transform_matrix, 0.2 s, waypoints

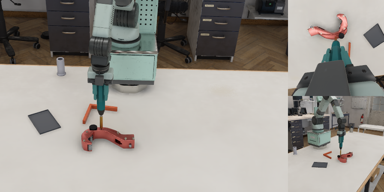R 420 -120 201, 0 0 -100, -8 -100 0, 32. Camera 1730 -39 1091, -83 6 -56, 4 100 5
matrix: 0.997 -0.077 0.004 0.420 -0.077 -0.997 0.001 -0.120 0.004 -0.001 -1.000 0.201; gripper: 0.032

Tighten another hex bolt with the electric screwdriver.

matrix: 0.997 -0.077 0.002 0.419 -0.077 -0.997 -0.001 -0.120 0.002 0.001 -1.000 0.199; gripper: 0.000
